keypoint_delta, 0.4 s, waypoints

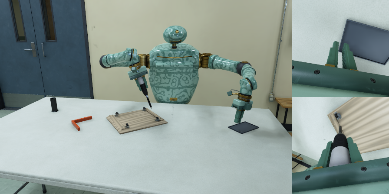R -22 356 1304, 33 94 -3, -93 32 -18, 31. L 499 513 1144, -18 98 -4, 85 17 49, 11. Base. Camera 578, -1 30 95, 100 2 0

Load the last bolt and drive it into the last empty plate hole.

R417496522429523501483497512 L510523491519501492516504498 B500500500
